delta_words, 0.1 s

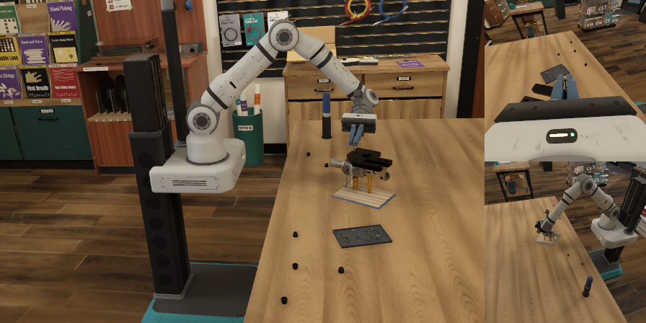R 322 550 1466, -36 35 -86, -92 0 39, 6. Base. Camera 758, -3 38 93, 100 7 0

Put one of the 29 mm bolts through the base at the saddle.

R right 14 down 4 away 43 tipnear 10 ccw 8 tipleft 3 close 6 B500500500
